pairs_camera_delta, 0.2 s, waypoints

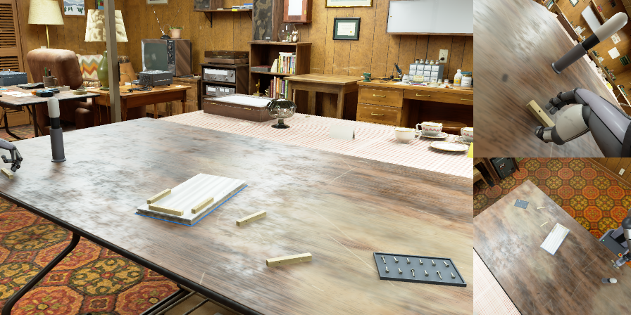R -702 35 1376, -1 96 28, 75 -17 63, 33, tips 13 16 105, 20 61 106, 6 61 106, -8 34 55. Base. Camera 438, 1 -96 -27

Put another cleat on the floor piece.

position x=-2 y=+3 z=+4 grip=-5 thumb thumb_x=+0 thumb_y=+3 thumb_z=+0 index index_x=+0 index_y=-2 index_z=+0 middle middle_x=-1 middle_y=-2 middle_z=+0 ring ring_x=+0 ring_y=+0 ring_z=+0 | base forward=+0 left=+0 turn_left=+0.0
